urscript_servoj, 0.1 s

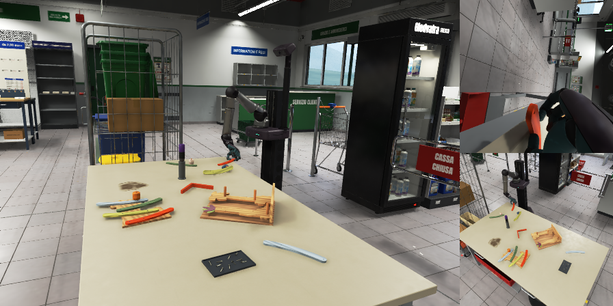R joints -3 60 -9 119 -81 -67 -59, 435 143 3, 64 42 -65, -54 84 2, 11, tips 18 28 107, 18 65 108, 6 44 64, -9 41 57, -21 40 52. Torso joints 663. Base. Camera 1763 2001 573, -56 -80 -22, -82 57 3
servoj([-0.0457, 1.0465, -0.1600, 2.0708, -1.4165, -1.1734, -1.0250])
rq_move(225)
set_thumb([0.018, 0.028, 0.107])
set_index([0.018, 0.065, 0.108])
set_middle([0.006, 0.044, 0.064])
set_ring([-0.009, 0.041, 0.057])
set_little([-0.021, 0.040, 0.052])
set_torso([0.663])
set_base([0.000, 0.000, 0.0000])

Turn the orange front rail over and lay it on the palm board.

servoj([-0.0471, 1.0195, -0.1645, 2.0830, -1.4277, -1.1736, -1.0088])
rq_move(255)
set_thumb([0.018, 0.037, 0.103])
set_index([0.019, 0.054, 0.103])
set_middle([0.006, 0.045, 0.063])
set_ring([-0.010, 0.042, 0.057])
